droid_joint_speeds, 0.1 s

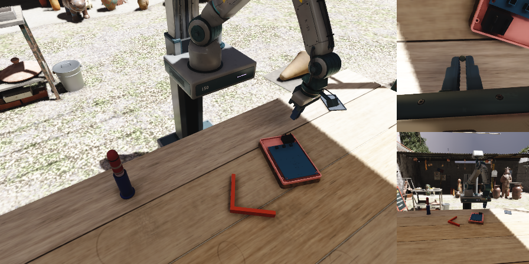R joints -28 39 -18 105 17 49 -4, 510 122 98, -17 -1 -99, 8 -100 0, 8. Torso joints 506. Base. Camera 940 -530 688, -63 35 -69, 50 87 -2

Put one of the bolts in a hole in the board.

[0.70, -0.30, 0.34, 0.52, -0.11, -0.94, -1.36, 1.00, 0.000, 0.000, 0.000, 0.00]
